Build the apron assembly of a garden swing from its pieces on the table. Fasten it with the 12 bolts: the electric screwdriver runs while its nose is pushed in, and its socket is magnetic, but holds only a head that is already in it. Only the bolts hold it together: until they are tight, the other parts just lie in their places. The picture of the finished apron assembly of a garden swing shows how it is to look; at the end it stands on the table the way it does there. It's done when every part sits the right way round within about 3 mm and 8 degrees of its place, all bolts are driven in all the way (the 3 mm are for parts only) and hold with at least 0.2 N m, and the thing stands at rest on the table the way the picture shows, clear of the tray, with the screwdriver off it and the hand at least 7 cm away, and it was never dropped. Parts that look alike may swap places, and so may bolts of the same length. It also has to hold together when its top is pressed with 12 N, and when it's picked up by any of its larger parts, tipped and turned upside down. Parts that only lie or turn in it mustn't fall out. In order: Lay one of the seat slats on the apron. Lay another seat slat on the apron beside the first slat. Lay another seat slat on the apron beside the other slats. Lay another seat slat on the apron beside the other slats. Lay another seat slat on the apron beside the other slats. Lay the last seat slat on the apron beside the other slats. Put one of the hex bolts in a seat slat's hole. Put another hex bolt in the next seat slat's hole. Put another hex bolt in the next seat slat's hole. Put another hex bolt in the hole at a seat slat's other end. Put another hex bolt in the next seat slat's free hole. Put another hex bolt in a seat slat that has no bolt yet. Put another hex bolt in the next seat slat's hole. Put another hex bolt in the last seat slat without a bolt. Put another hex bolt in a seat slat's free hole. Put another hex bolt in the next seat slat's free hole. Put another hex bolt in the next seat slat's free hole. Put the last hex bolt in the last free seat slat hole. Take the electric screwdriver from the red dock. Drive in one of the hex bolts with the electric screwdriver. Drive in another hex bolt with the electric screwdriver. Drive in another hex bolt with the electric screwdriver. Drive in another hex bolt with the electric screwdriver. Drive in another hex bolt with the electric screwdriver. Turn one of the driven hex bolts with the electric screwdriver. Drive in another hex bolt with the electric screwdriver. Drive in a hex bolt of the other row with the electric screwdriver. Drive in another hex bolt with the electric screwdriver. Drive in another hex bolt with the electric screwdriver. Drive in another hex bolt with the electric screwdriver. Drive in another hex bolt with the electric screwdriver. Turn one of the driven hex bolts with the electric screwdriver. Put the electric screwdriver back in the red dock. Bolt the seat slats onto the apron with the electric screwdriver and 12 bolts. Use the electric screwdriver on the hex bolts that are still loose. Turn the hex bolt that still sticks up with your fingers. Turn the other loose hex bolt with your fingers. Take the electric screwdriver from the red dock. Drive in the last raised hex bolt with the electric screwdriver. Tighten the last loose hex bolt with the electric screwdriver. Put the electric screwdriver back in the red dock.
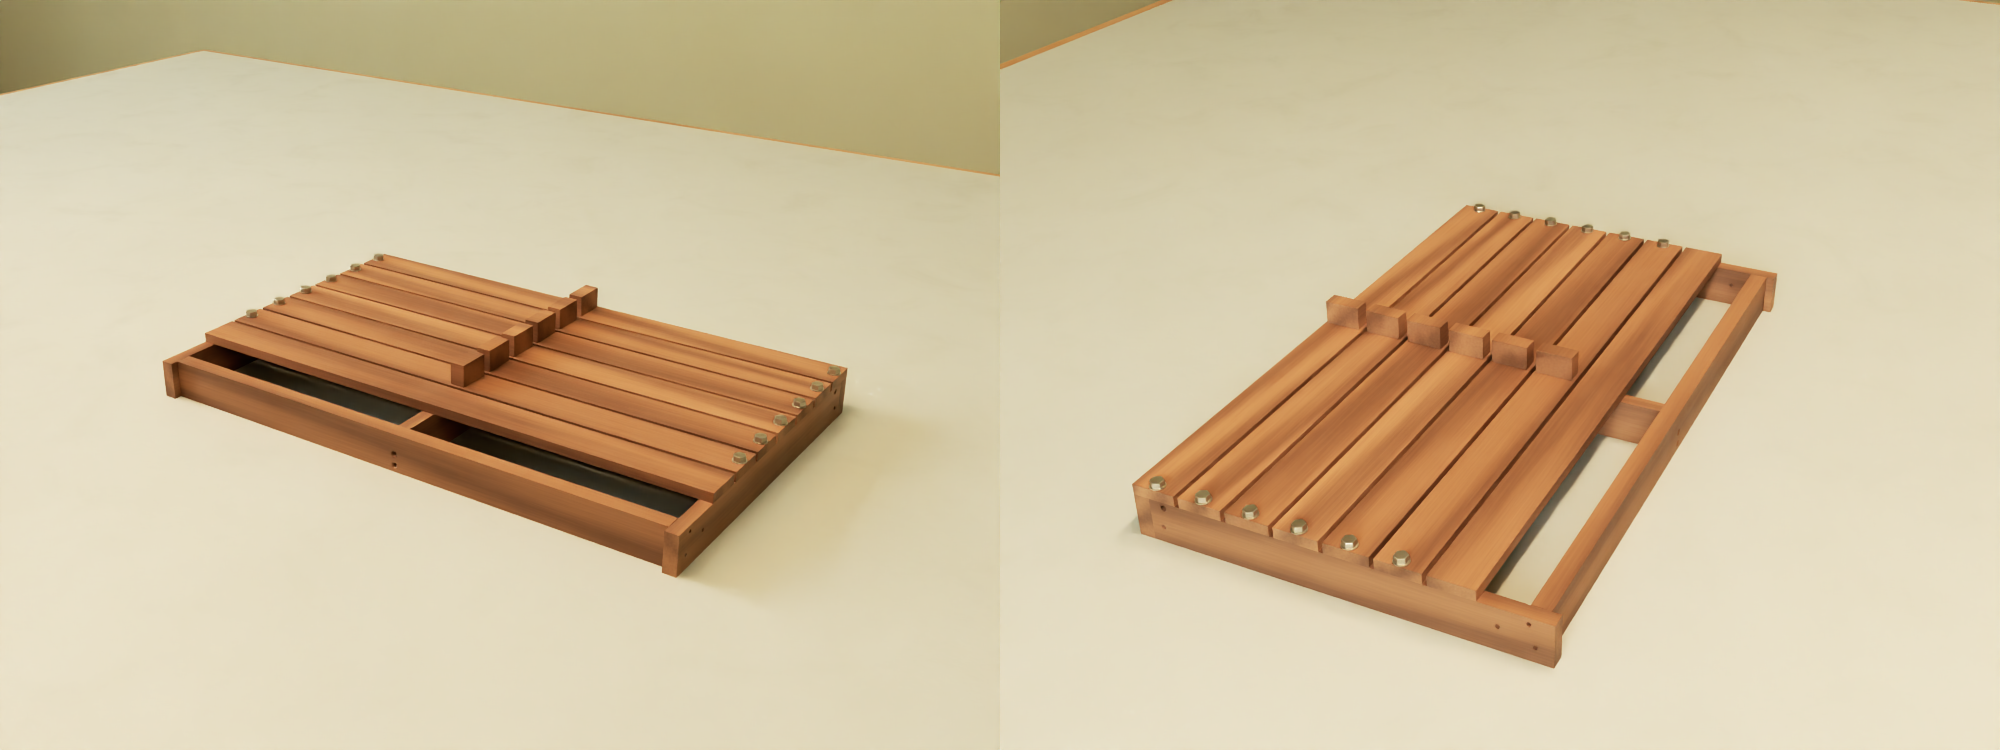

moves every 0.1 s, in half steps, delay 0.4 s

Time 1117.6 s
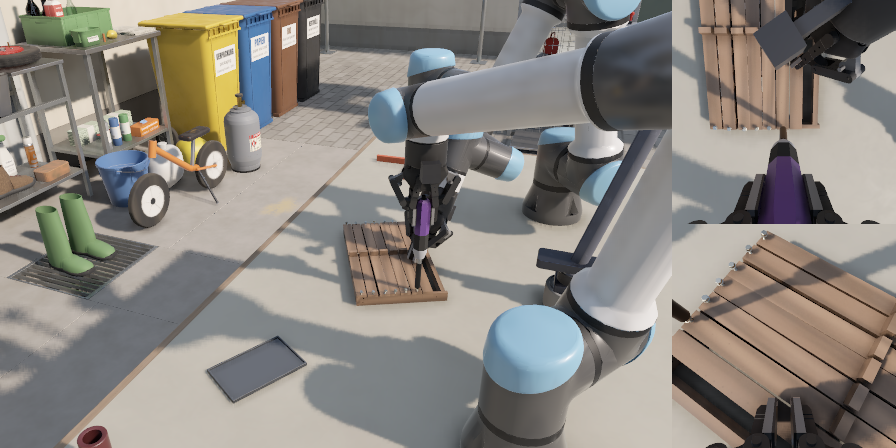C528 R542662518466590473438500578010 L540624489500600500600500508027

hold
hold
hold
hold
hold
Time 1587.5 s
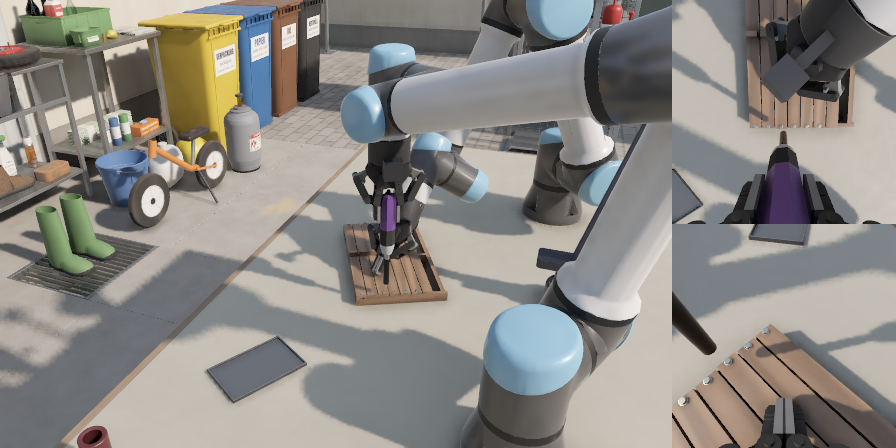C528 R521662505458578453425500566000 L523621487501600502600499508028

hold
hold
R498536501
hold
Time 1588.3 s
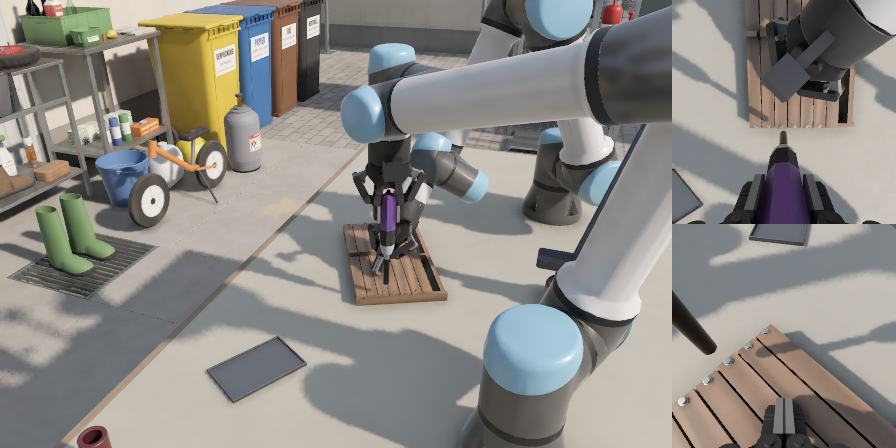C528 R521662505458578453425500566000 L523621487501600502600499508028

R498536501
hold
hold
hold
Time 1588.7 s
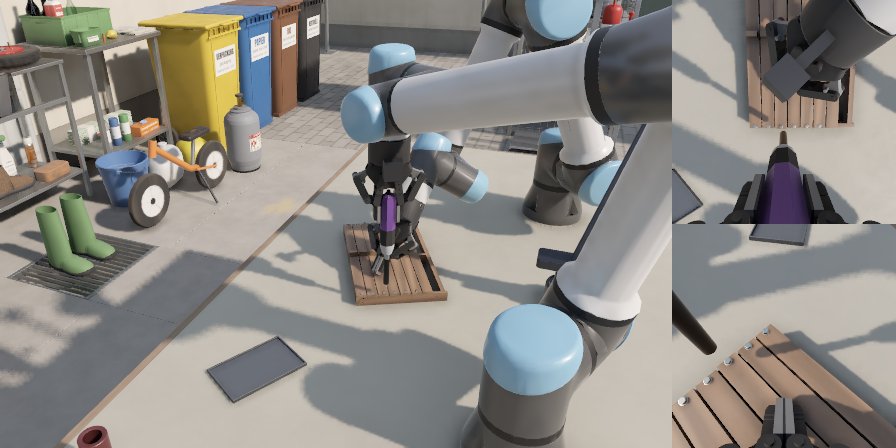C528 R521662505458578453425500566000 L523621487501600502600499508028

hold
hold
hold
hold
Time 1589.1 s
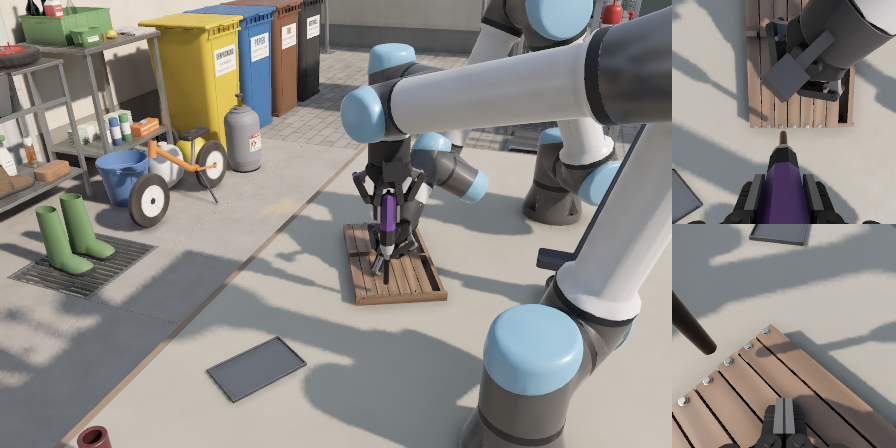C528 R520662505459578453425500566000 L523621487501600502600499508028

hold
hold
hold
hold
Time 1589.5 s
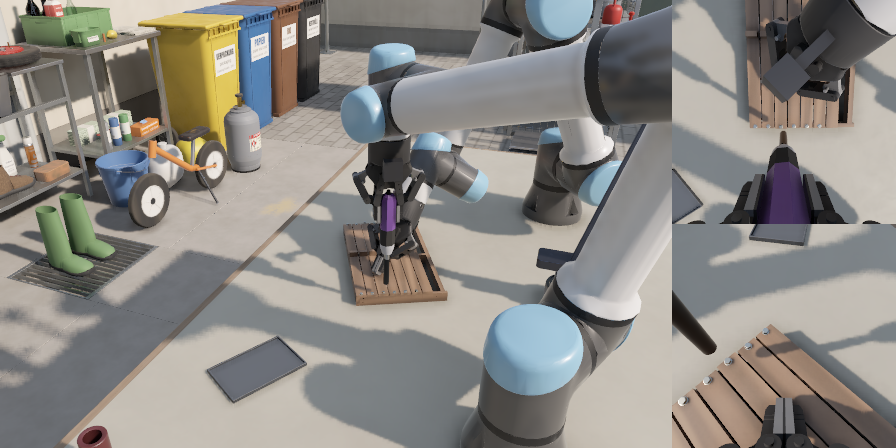C528 R520662505458578453425500566000 L523621487501600502600499508028

hold
hold
hold
hold
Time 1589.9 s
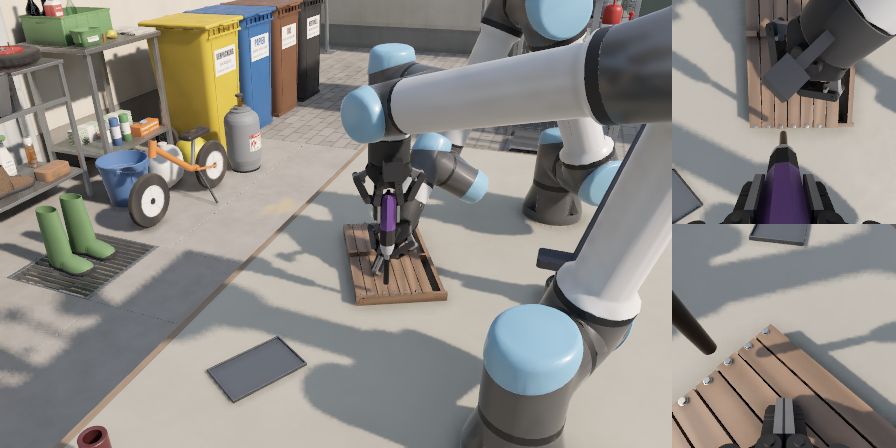C528 R520662505458578453425500566000 L523621487501600502600499508028

hold
hold
hold
hold
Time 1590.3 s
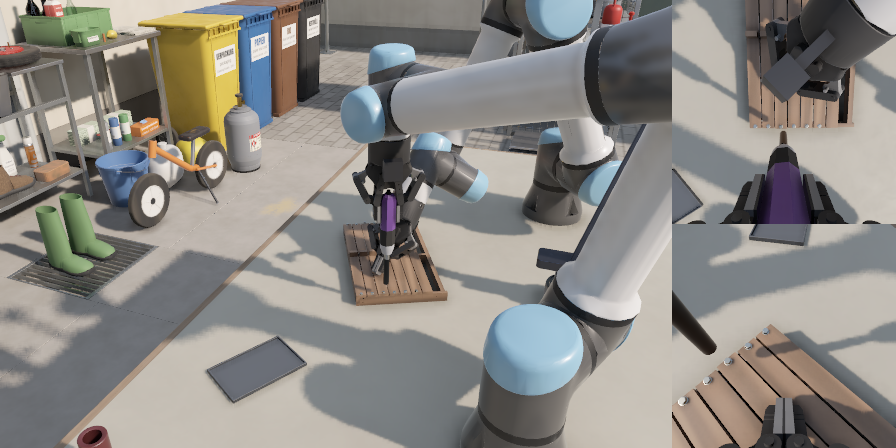C528 R520662505459578453425500566000 L523621487501600502600499508028

hold
hold
hold
hold
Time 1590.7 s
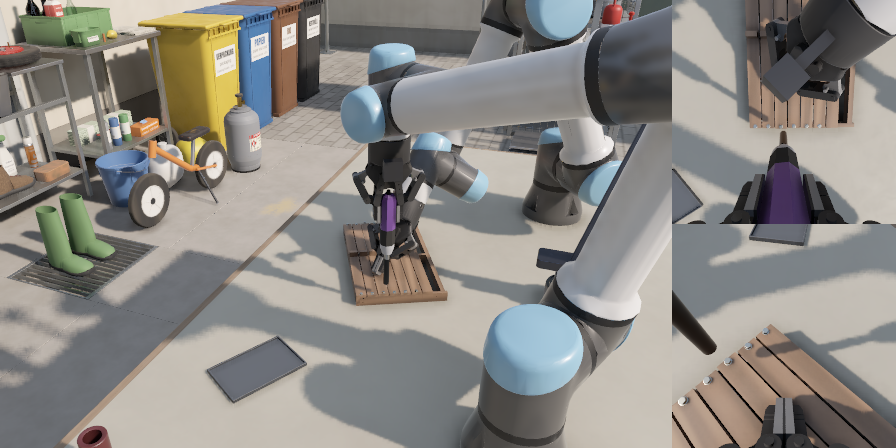C528 R520662505459578453425500566000 L523621487501600502600499508028

hold
hold
hold
hold
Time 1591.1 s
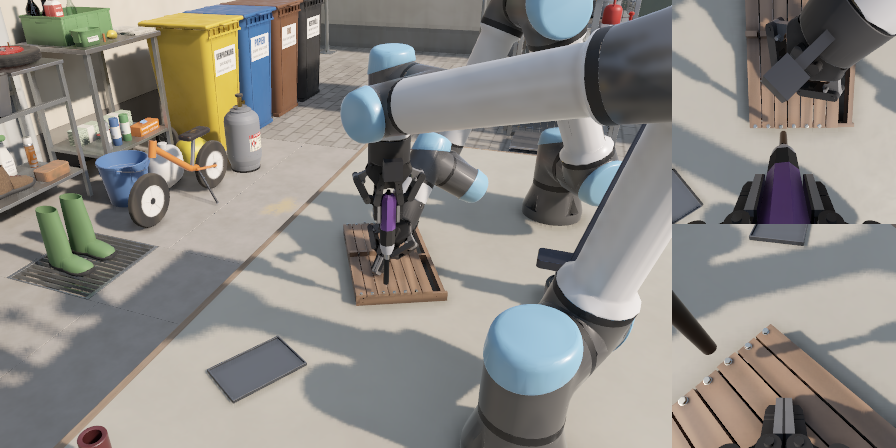C528 R520662505459578453425500566000 L523621487501600502600499508028

hold
hold
hold
hold
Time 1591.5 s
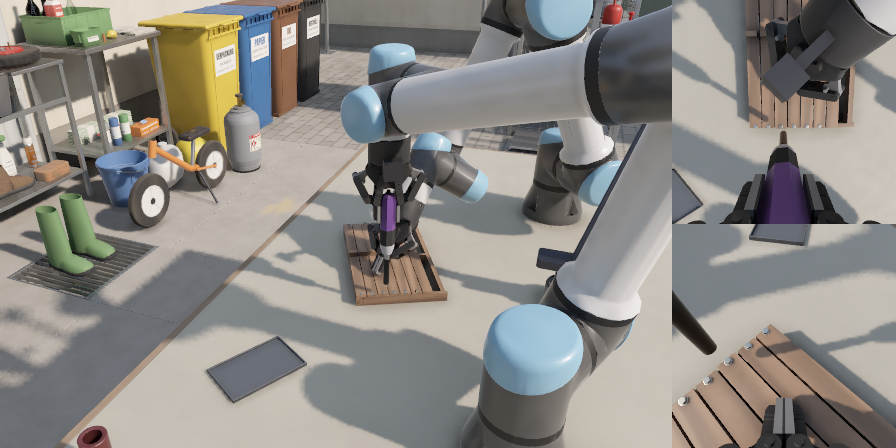C528 R520662505458578453425500566000 L523621487501600502600499508028

hold
hold
R498538501
hold
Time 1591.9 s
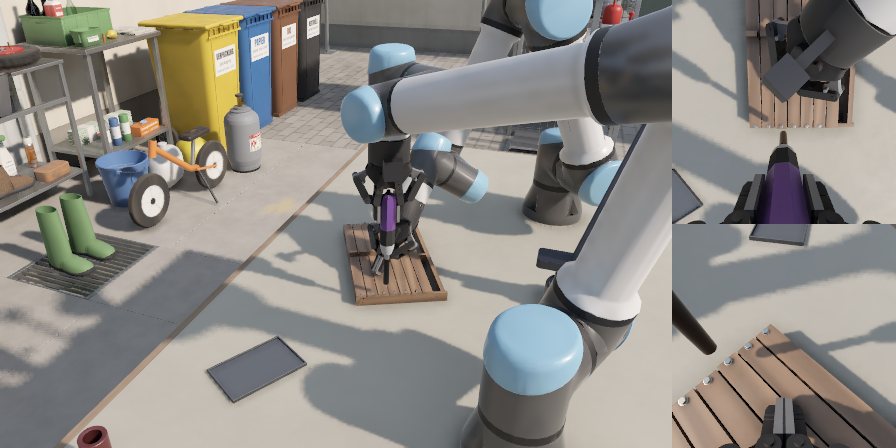C528 R520662505459578453425500566000 L523621487501600502600499508028

hold
hold
hold
hold
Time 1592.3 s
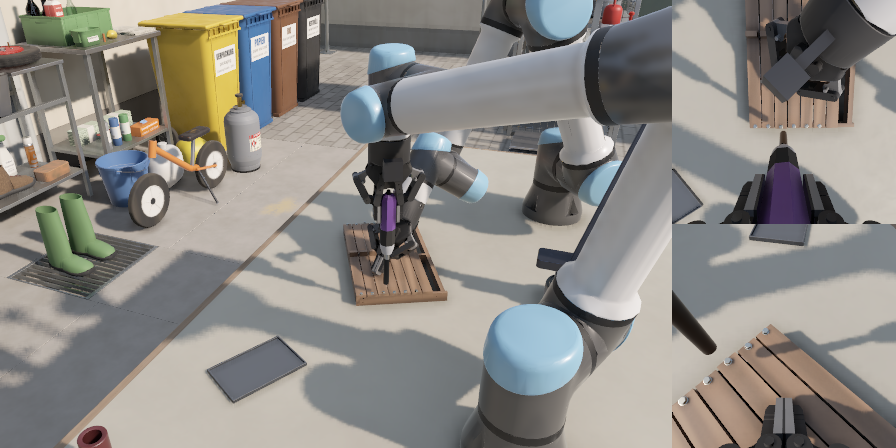C528 R520662505458578453425500566000 L523621487501600502600499508028

hold
hold
hold
hold
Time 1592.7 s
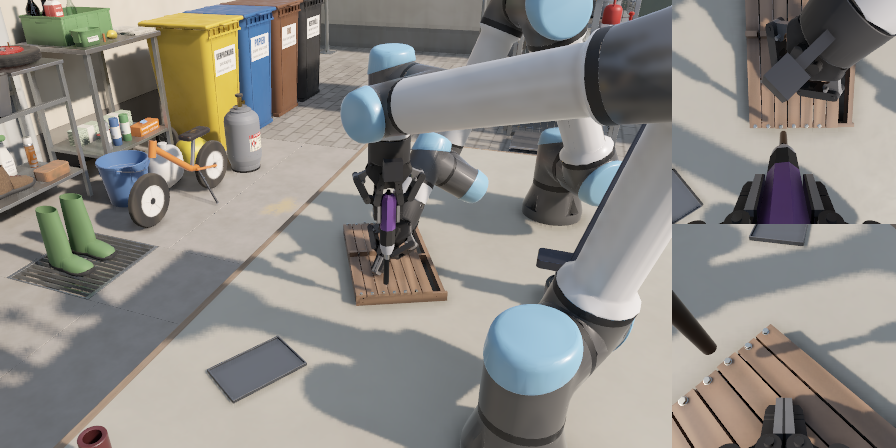C528 R520662505458578453425500566000 L523621487501600502600499508028

hold
hold
hold
hold
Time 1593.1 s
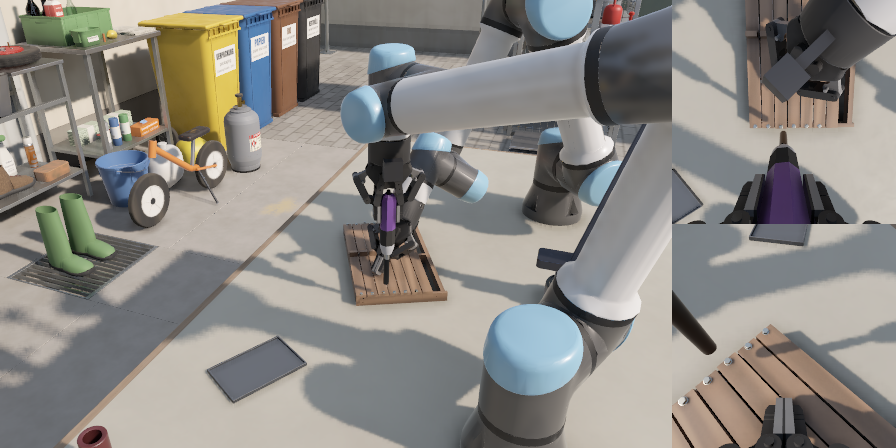C528 R520662505458578453425500566000 L523621487501600502600499508028

hold
hold
hold
hold
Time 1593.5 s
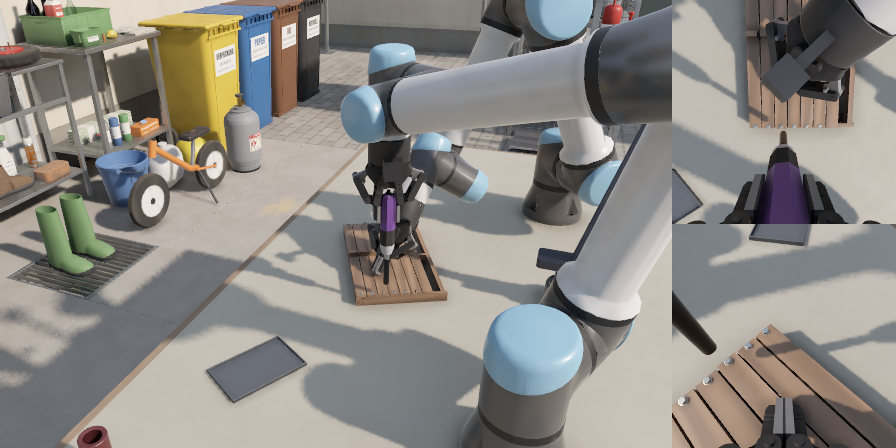C528 R520662505458578453425500566000 L523621487501600502600499508028

hold
hold
hold
hold
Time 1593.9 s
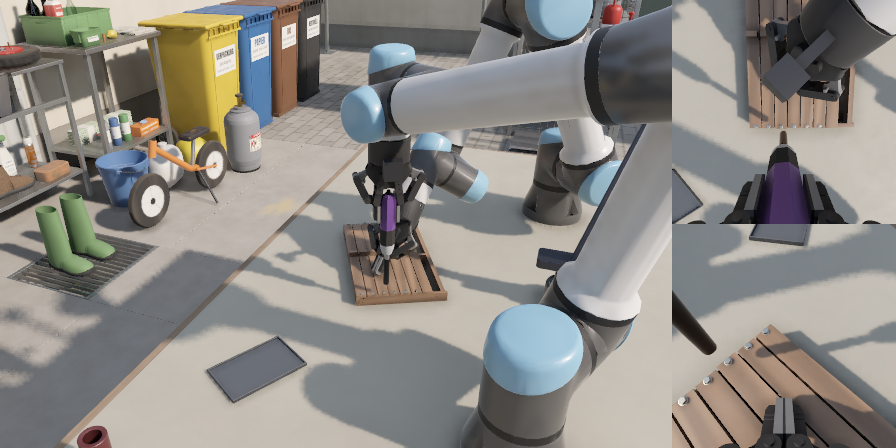C528 R520662505458578453425500566000 L523621487501600502600499508028

hold
hold
hold
hold
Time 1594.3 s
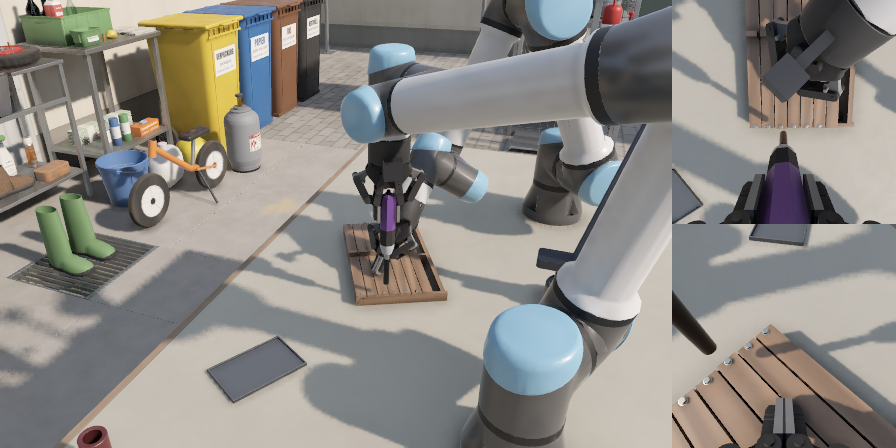C528 R520662505458578453425500566000 L523621487501600502600499508028

hold
hold
hold
hold
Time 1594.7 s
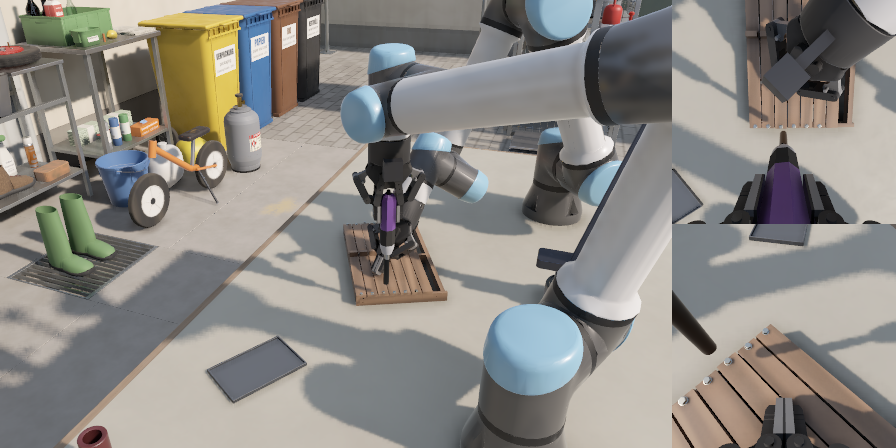C528 R520662505458578453425500566000 L523621487501600502600499508028

hold
hold
hold
hold
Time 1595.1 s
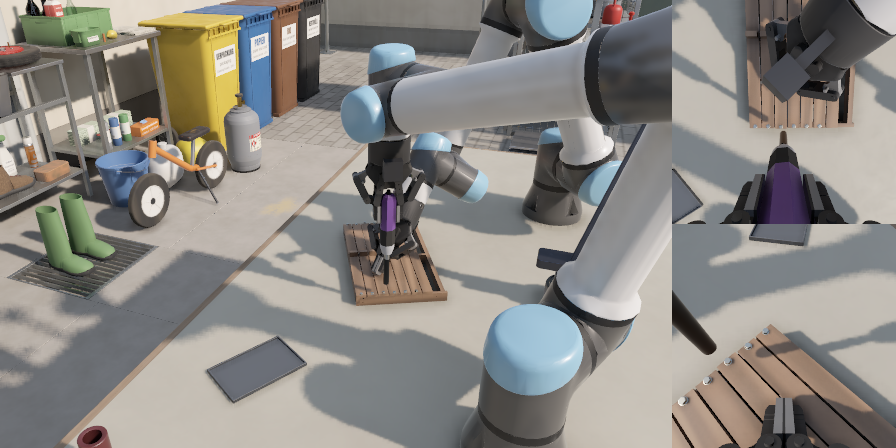C528 R520662505458578453425500566000 L523621487501600502600499508028

hold
hold
hold
hold
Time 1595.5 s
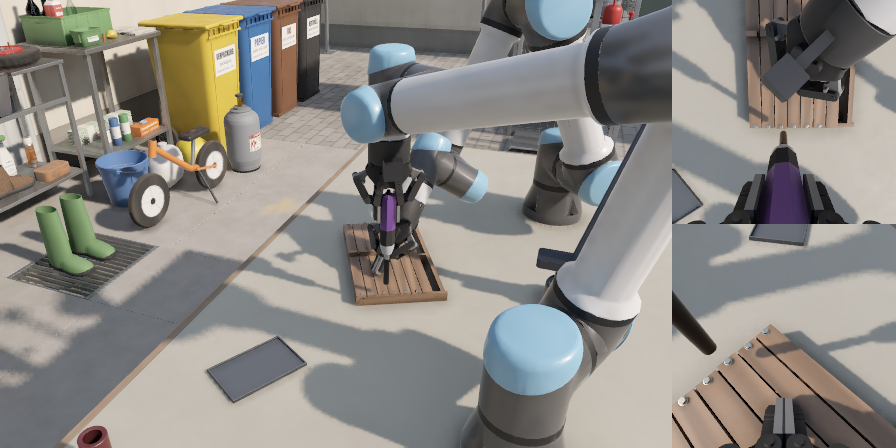C528 R520662505458578453425500566000 L523621487501600502600499508028

hold
hold
hold
hold
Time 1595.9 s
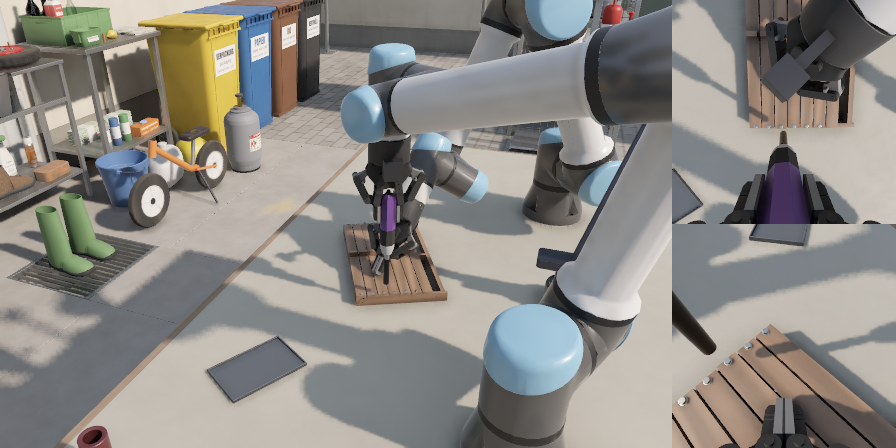C528 R520662505458578453425500566000 L523621487501600502600499508028

hold
hold
hold
hold
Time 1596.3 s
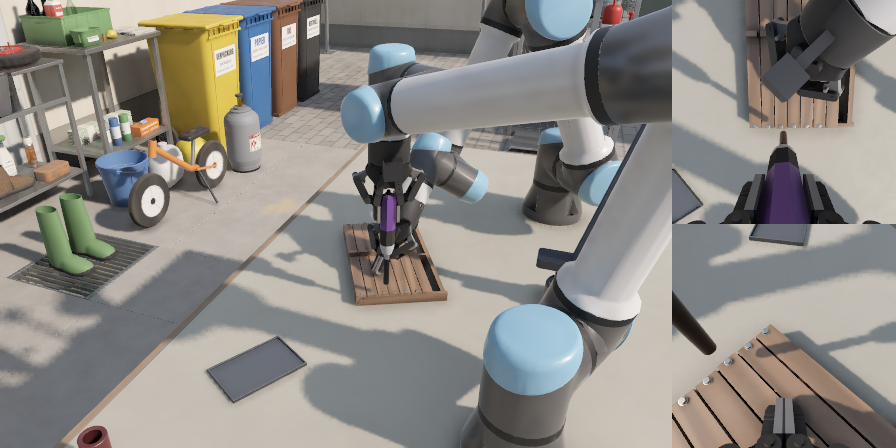C528 R520662505458578453425500566000 L523621487501600502600499508028

hold
hold
hold
hold
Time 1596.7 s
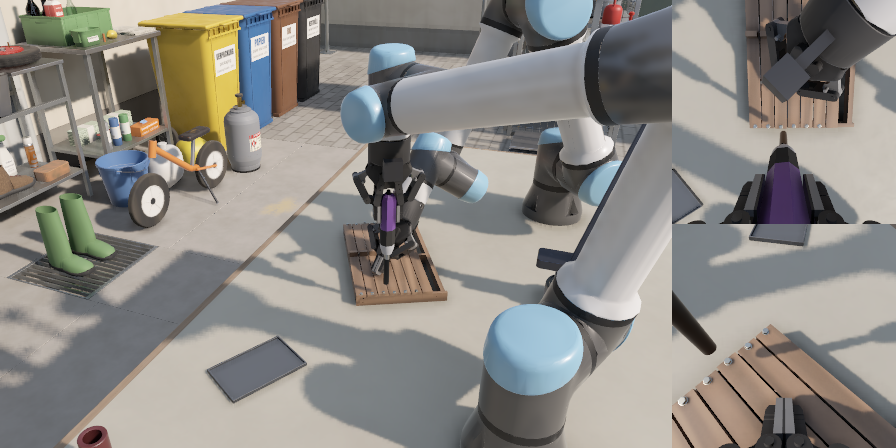C528 R520662505458578453425500566000 L523621487501600502600499508028

hold
hold
hold
hold
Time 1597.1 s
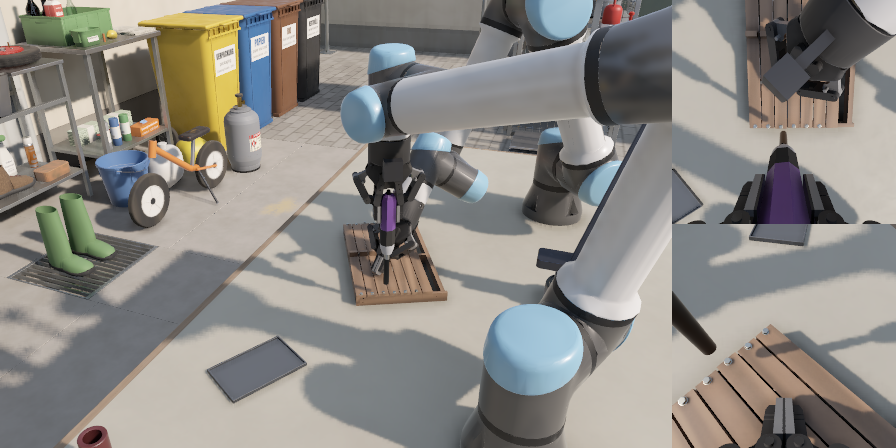C528 R520662505458578453425500566000 L523621487501600502600499508028

hold
hold
hold
hold
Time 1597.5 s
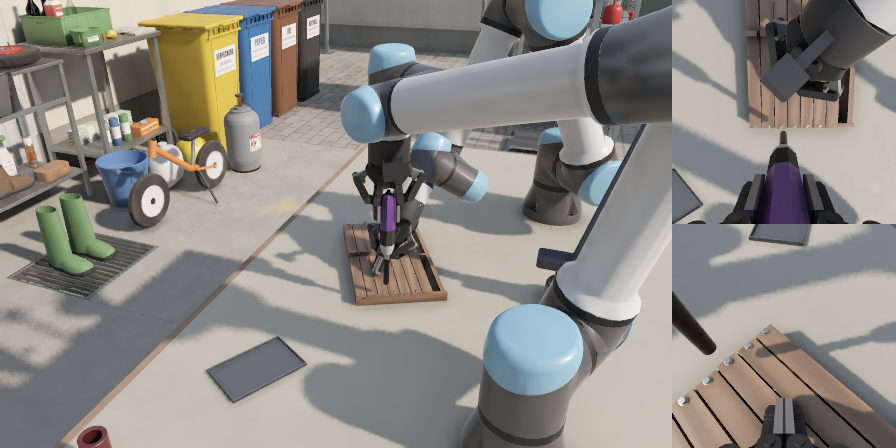C528 R520662505458578453425500566000 L523621487501600502600499508028

hold
hold
hold
hold
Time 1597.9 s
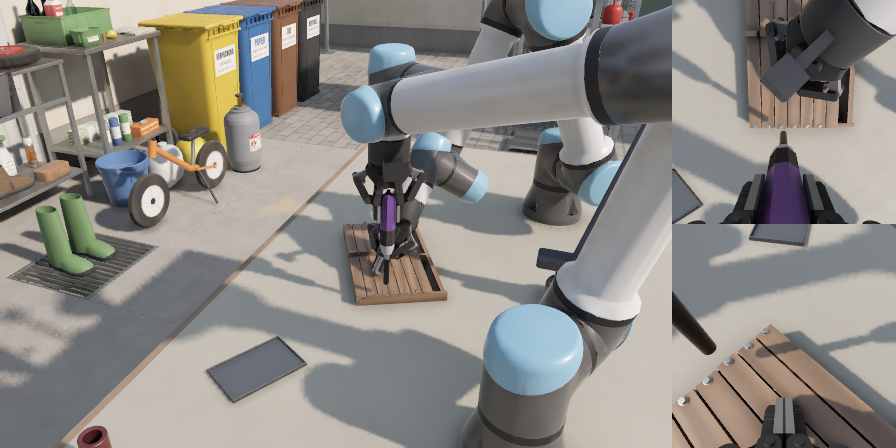C528 R520662505458578453425500566000 L523621487501600502600499508028

hold
hold
hold
hold
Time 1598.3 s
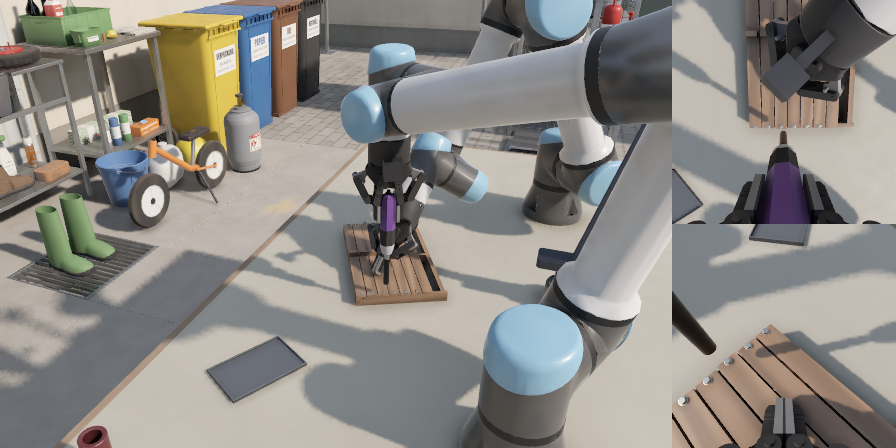C528 R520662505458578453425500566000 L523621487501600502600499508028

hold
hold
hold
hold
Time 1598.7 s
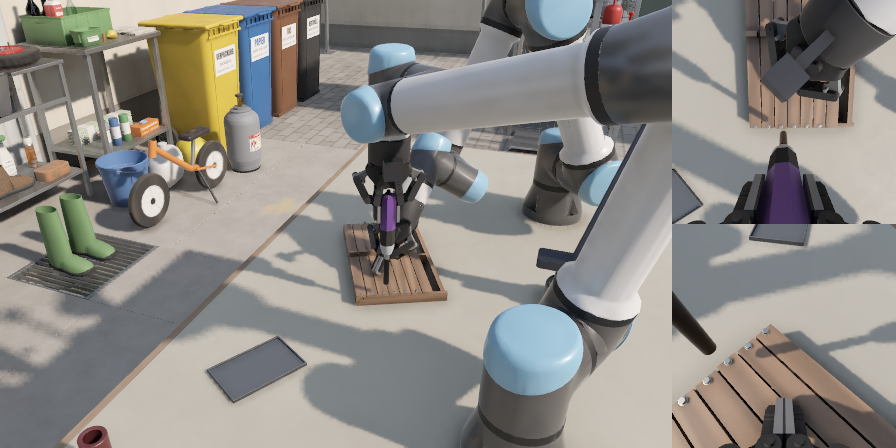C528 R520662505458578453425500566000 L523621487501600502600499508028

hold
hold
hold
hold
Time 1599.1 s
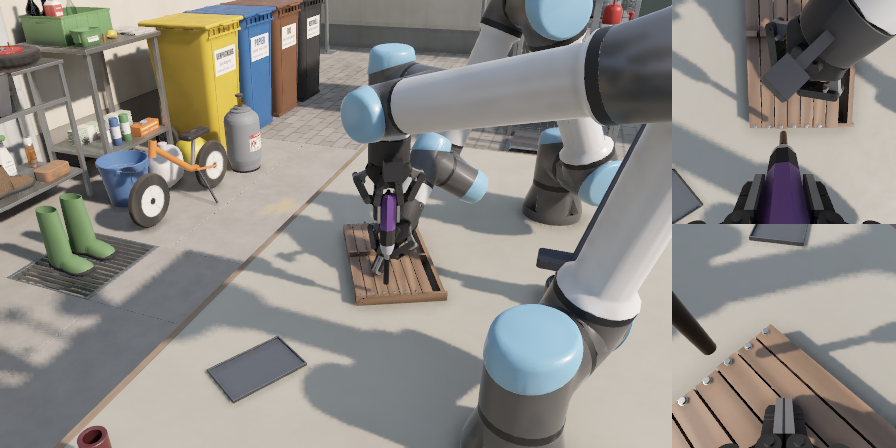C528 R520662505458578453425500566000 L523621487501600502600499508028

L498502501
L497510504
L496518505
L494518506
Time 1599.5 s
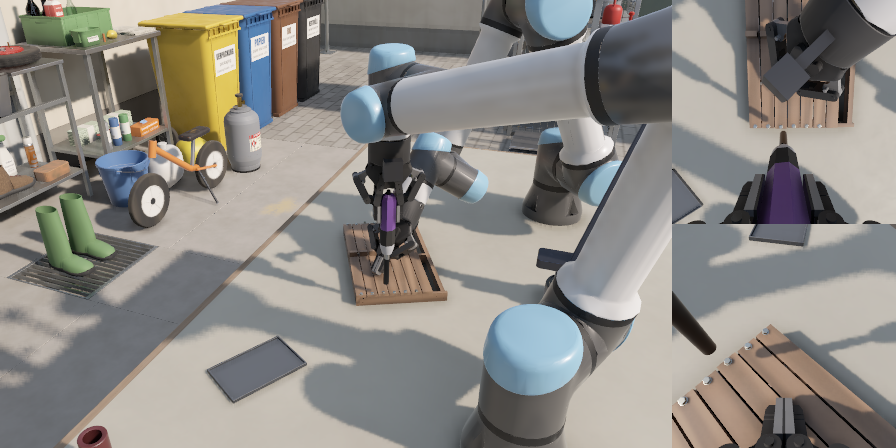C528 R520662505458578453425500566000 L523621487501600502600499508028

R501536502 L496514505
L499510503
L500506500
R501538502
